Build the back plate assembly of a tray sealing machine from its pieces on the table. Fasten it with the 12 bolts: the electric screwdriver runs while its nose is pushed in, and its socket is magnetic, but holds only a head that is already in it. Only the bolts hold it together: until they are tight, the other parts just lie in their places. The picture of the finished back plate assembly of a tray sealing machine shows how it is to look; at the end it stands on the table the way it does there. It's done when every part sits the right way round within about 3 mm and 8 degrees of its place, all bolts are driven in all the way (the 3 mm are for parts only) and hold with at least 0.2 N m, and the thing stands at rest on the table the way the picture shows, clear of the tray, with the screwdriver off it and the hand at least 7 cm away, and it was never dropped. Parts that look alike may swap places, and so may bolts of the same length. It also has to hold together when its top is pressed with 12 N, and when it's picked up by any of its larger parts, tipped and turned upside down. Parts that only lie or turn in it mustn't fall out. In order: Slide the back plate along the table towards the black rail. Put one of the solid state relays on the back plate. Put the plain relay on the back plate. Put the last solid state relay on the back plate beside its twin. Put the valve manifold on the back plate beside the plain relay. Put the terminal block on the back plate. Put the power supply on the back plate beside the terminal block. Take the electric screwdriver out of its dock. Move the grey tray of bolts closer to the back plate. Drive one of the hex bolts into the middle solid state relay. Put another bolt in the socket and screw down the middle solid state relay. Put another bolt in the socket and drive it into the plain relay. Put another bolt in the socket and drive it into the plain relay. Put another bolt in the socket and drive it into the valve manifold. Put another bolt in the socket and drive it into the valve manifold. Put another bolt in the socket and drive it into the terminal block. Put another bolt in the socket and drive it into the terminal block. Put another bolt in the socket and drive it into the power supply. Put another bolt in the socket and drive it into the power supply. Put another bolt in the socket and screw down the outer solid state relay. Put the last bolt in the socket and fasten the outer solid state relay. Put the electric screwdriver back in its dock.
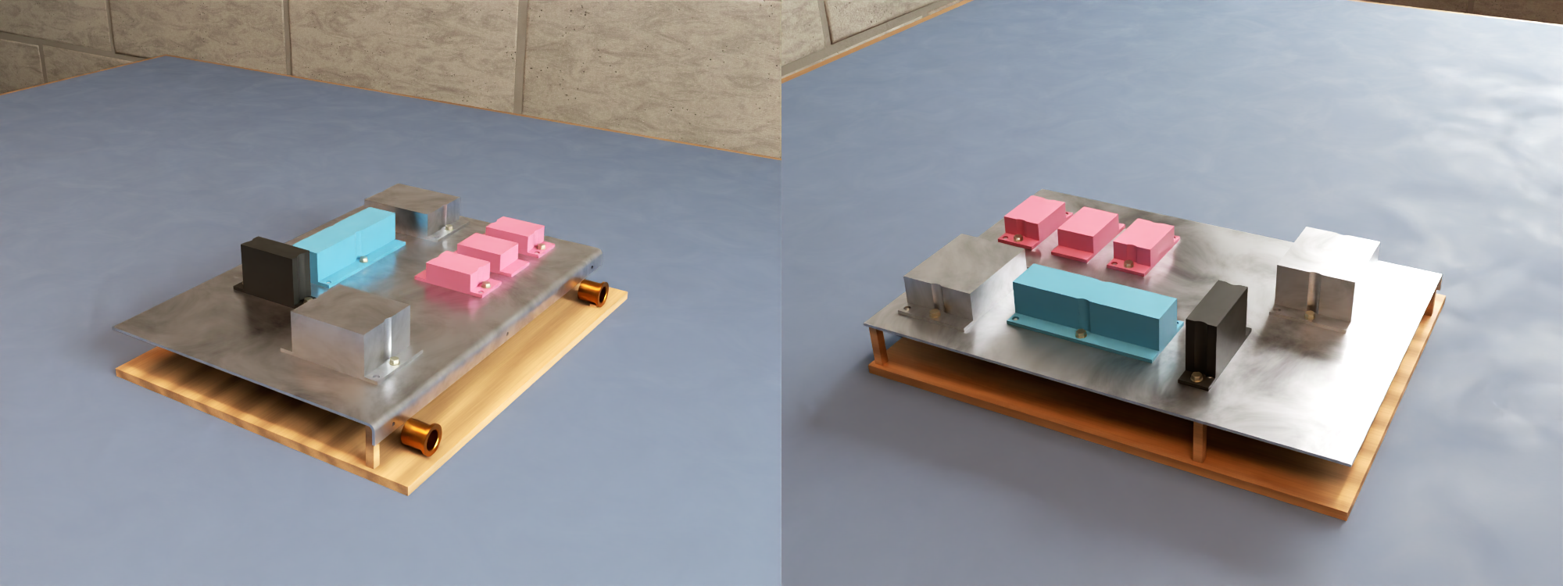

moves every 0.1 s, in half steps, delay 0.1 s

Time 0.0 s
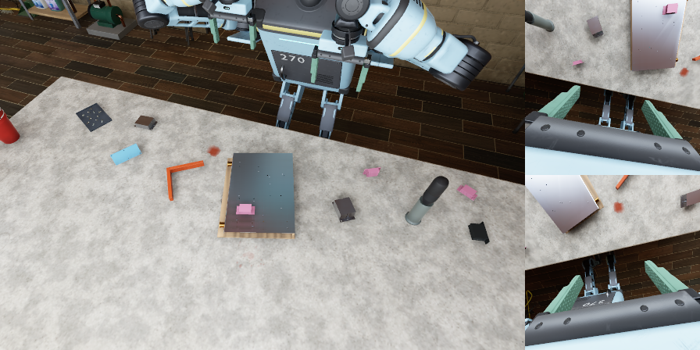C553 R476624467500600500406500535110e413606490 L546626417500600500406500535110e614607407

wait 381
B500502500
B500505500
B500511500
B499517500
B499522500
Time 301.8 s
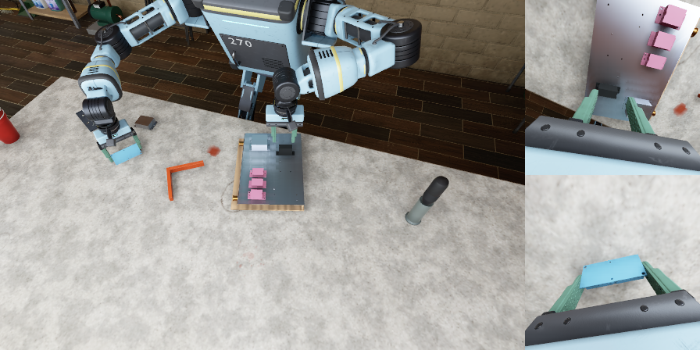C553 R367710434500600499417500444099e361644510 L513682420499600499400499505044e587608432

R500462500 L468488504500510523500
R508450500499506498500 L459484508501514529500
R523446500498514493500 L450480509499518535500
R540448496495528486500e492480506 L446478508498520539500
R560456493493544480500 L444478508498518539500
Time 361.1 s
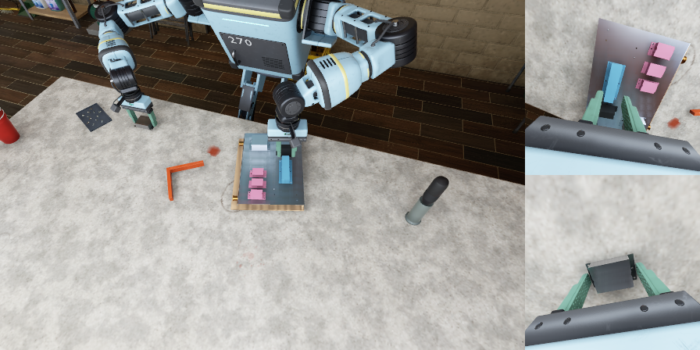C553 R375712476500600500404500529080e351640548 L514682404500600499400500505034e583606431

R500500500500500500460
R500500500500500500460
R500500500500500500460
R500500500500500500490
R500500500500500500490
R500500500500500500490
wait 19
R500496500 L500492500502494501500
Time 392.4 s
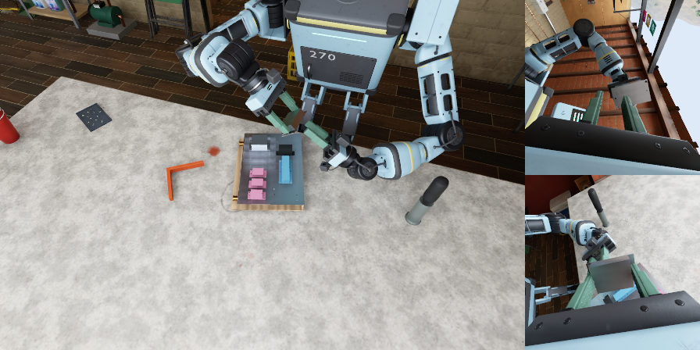C553 R515643398562574475450513414062e443635469 L528651406419450531482472406034e644679417

R470578471539542525500 L537482524461496450500
R487584470536546526500 L542482515461496452500
R500590467533548525500 L546482506463500453500e558364476
R507592467530548527500 L548480498463502453500e544380489
R511590468526550528500 L550482492461504452500
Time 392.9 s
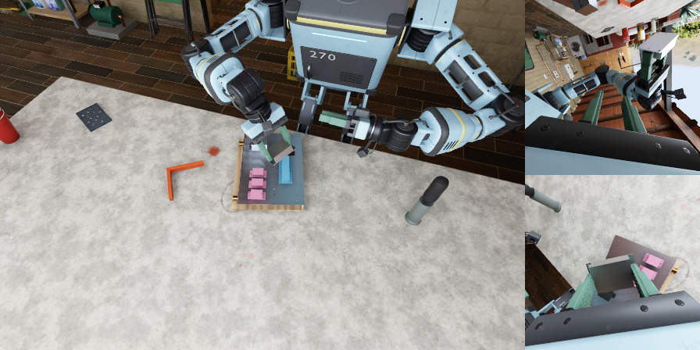C553 R508665390535592485417524450062e450633461 L539646411407502536468451419034e666646408

R515586469521550528500e565504451 L550482491463506451500
R515580473519544528500 L551482487465506451500e510412501
R516576477514538524500e566512462 L553486479463508451500
R514568485509530519500 L555494473464512449500e490438497
R509548490503520511500 L552498466465514451500
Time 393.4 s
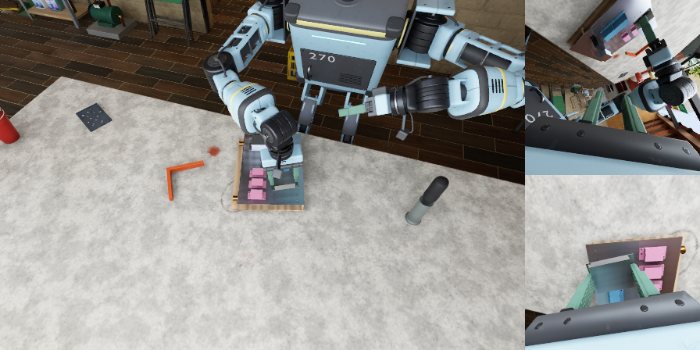C553 R512690382506600497400506495062e468637449 L554643408422554530440447439034e672619408

R506548502505510505500 L551512462468514448500
R502520499 L552508460468516448500
R502512501 L553510458470518449500e462452488
L553512456473520447500
L550510459476520450500
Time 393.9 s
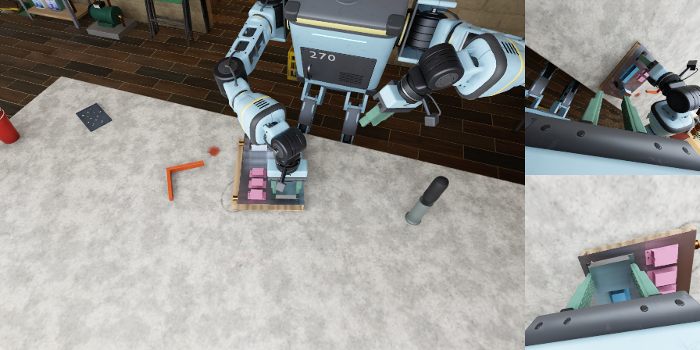C553 R513699381500600500400500504062e474639447 L569644397460591515413468463034e665607406

L545512464481516456500
L532506471484514465500e466474495
L521504483488510474500
L511500490493506486500e485482500
L503498497
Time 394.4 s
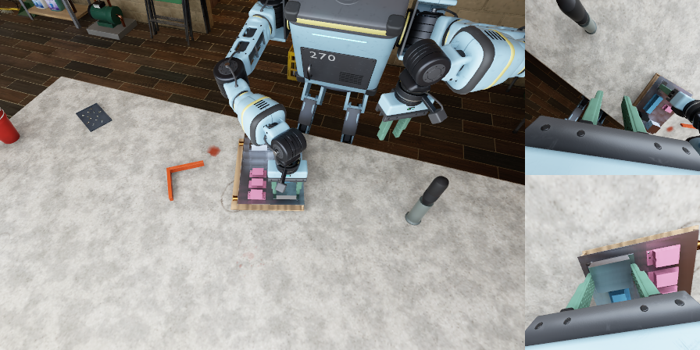C553 R513699381500600500400500504062e473640447 L580646388498600501402498479034e656599404

hold
hold
hold
hold
hold
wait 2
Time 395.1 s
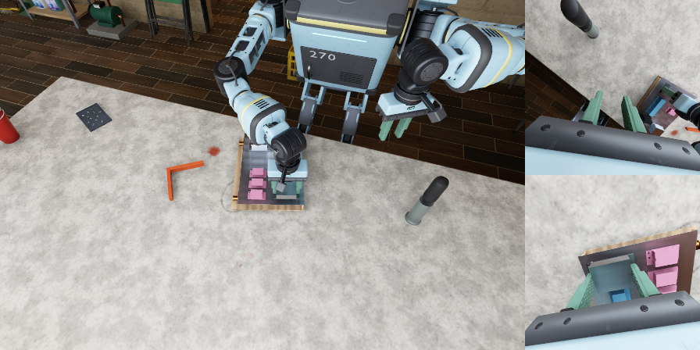C553 R513699381500600499400500504062e473640447 L580646387499600500402499480034e655598404

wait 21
R500500500
R499504502502502501500
R499508502
R499510502
R499510502501500498500
R499508502
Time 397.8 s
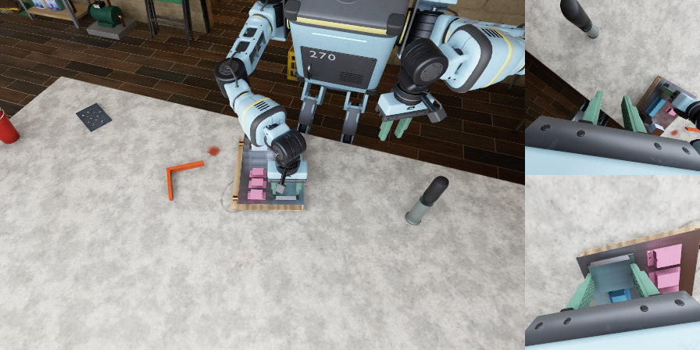C553 R513701381500600500400500505062e474640447 L580646387499600500402499480034e655598404

R500506500
R501506498
hold
R501500498
hold
R500500500
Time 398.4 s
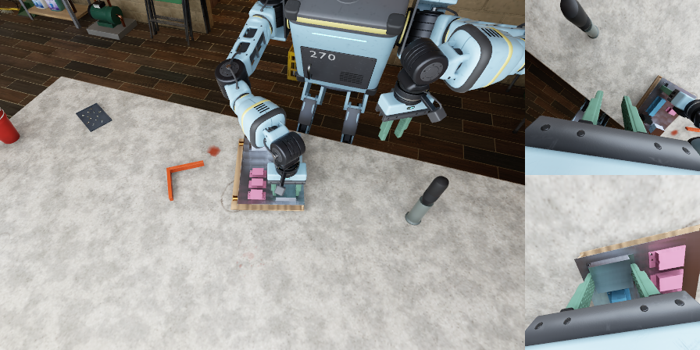C553 R513702381501600501400501505062e474642447 L580646387499600500402499480034e655598404

R501502502
hold
R499502504
hold
R498504501
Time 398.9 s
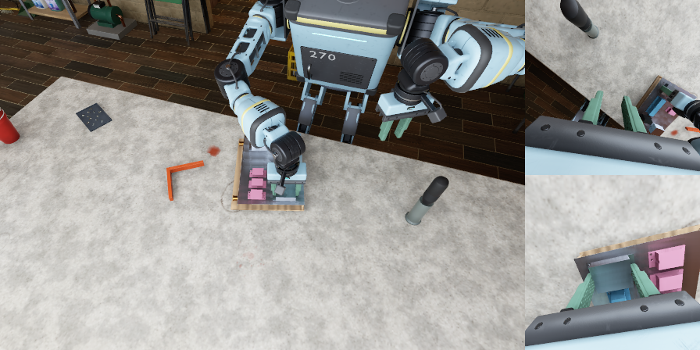C553 R513702381501600500400501505062e474642447 L580646387499600500402499480034e655598404

hold
R498506501
R499504502 L500500500
R499506502
hold
R499506502502498499500
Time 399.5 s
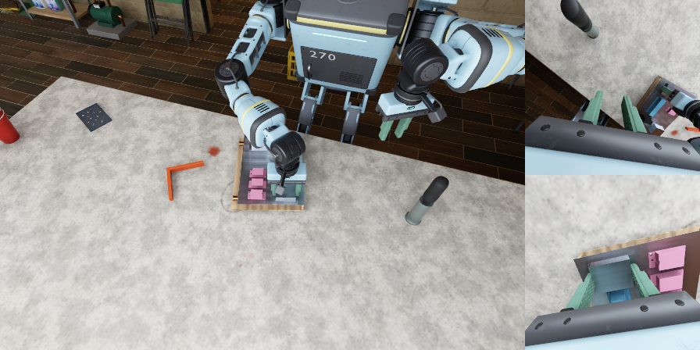C553 R513703381500600500400500505062e474642447 L580646387499600500402499480034e655598404

R499508502502494499500
R499508502502492499500
hold
hold
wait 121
R499508502502496501514 L501500498501500498536
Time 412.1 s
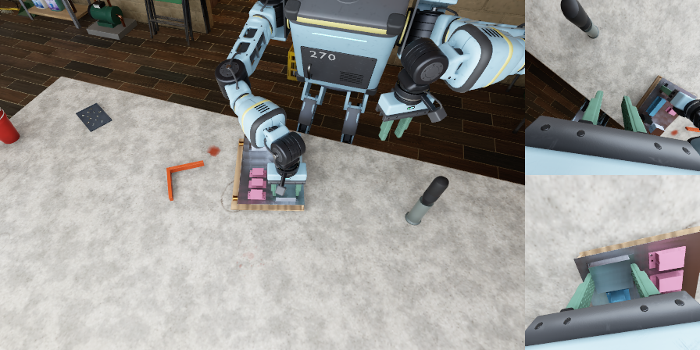C553 R513703381500600500400500503062e474642447 L580646387499600500402499480034e655598404

R499506502502498501509 L508502494501496498500
R500500500501502498500 L516506486500488500500
R498492499501504498500 L533510476500478500500
R500488500500502500500 L549514465500468500500
R500476500 L560518452500460500500
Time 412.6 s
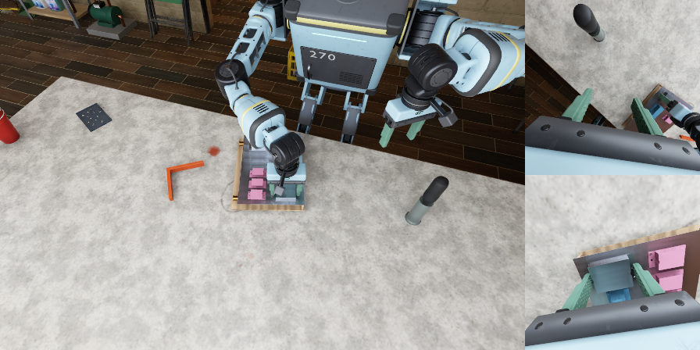C553 R513702381501600501400501505071e474642447 L585647383500600500405500468070e658599405

R498464499 L569520442500452500500e541516517
R491456502e487474501 L574524439498450499500
R483454508 L576524441498450499500
R467456516 L568522448500454500500
R450466526 L558518453500460500500
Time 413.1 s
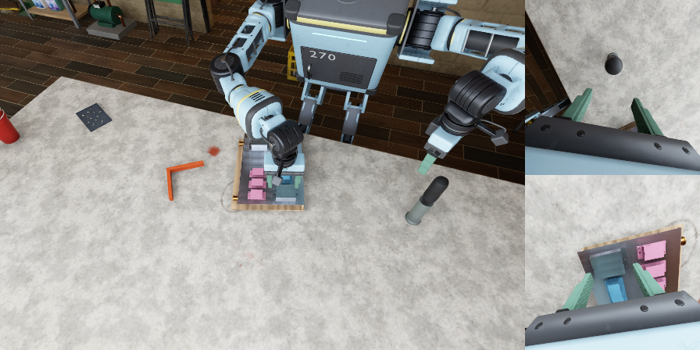C553 R510691382500600501400500505071e471637447 L605653368500600500429500430070e669604409

R434474532 L540512465498470499500
R424482536500500500500 L527510478498482499500
R420486537e436490545 L513506489500490500500
R420488535500500500500
R418488534
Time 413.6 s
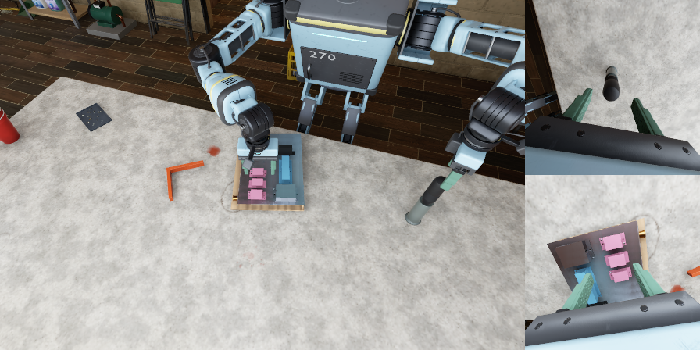C553 R491685391500600500400500505071e455634457 L613656361500600500445500416070e672607411

R418488534500500500500 L500498500
R427492532
R437494529e464490542
R453494523
R469494515
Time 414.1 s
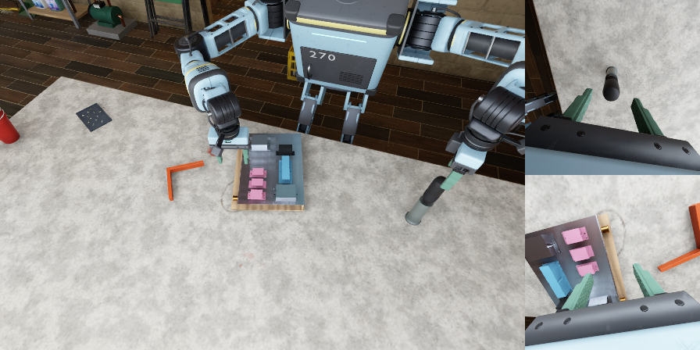C553 R471683400500600500400500505071e442632470 L613656361500600500445500416070e672607411

R486496507
hold
R500500500
hold
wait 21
L500500500500500500488
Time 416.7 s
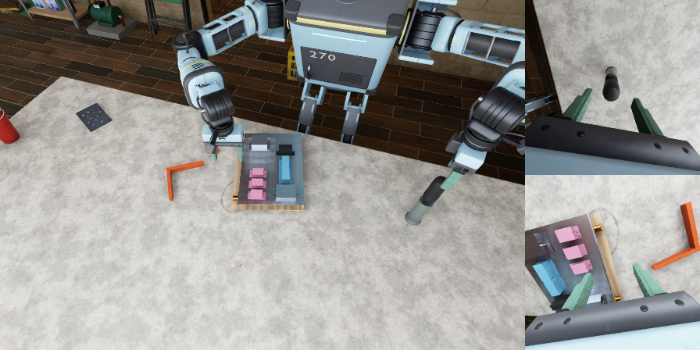C553 R468682401500600500400500505071e440632473 L613656361500600500445500417070e672607411

L499504502
L498510501
L497524503
L497536503
L497550503501500498500e501510498
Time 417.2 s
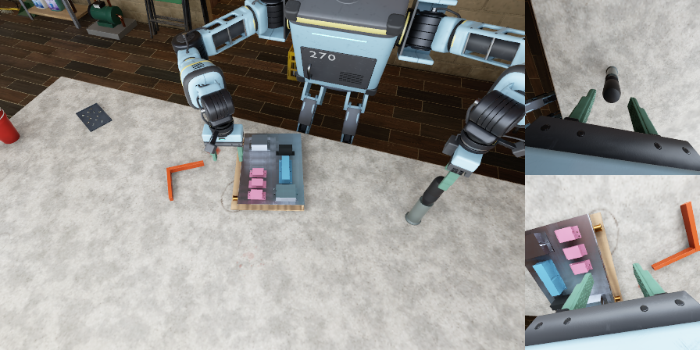C553 R468682401500600500400500505071e440632473 L613660361500600500445500416058e672608410

L497558503
L497558503
L499556502
L499546502
L502534501
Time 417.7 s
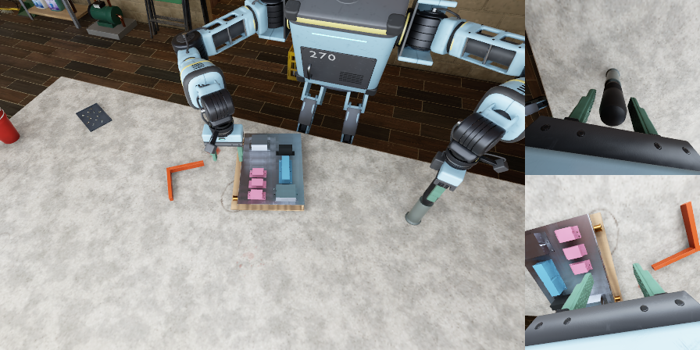C553 R468682401500600500400500505071e440632473 L612675362501600500445500416058e672612409

L502524501
L500516500
hold
hold
L500500500500502500460
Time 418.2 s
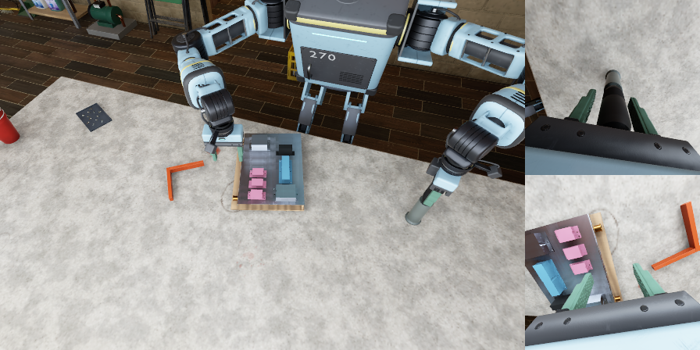C553 R468682401500600500400500505071e440632473 L612680362500600500445500417058e672615409

L500500500500502500460
L500500500500500500460
L500500500500498500460
L501500502500500500490
L502500501500500500490
